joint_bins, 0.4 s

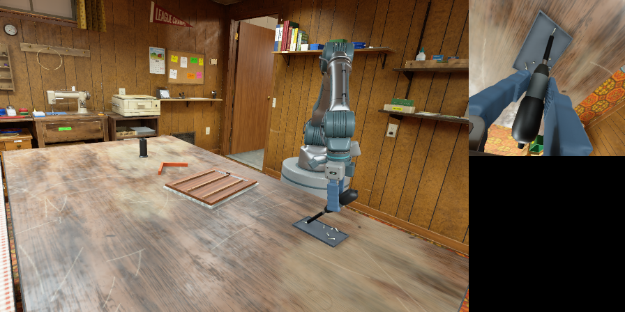R joints -36 30 99 10 57 -78, 445 343 865, -15 7 -99, -94 -30 13, 30. Torso joints 54. Base. Camera 1193 682 1213, -64 -71 -28, -75 66 7

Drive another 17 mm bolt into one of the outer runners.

117 140 110 106 144 162 61 128 128 128 128
